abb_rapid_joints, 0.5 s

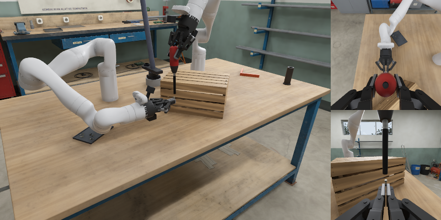R joints -60 94 -58 95 -15 58 128, 481 -221 107, 0 100 1, 100 0 0, 2. L joints 29 39 -26 61 -6 60 -135, 481 -200 322, 0 -52 -86, -100 0 0, 37. Camera 1245 -787 534, -73 52 -44, 58 82 0
T_ROB_R: MoveAbsJ [-59.6,94.1,-58.3,94.6,-14.8,58.1,127.6], vmax, fine, tool0;
T_ROB_R: g_MoveTo 2.2;
T_ROB_L: MoveAbsJ [29.1,38.6,-26.1,60.5,-5.6,60.4,-134.8], vmax, fine, tool0;
T_ROB_L: g_MoveTo 36.9;

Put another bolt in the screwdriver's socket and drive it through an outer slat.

T_ROB_R: g_MoveTo 2.8;
T_ROB_L: MoveAbsJ [29.4,39.5,-25.8,61.2,-5.5,58.8,-134.5], vmax, fine, tool0;
T_ROB_L: g_MoveTo 27.1;
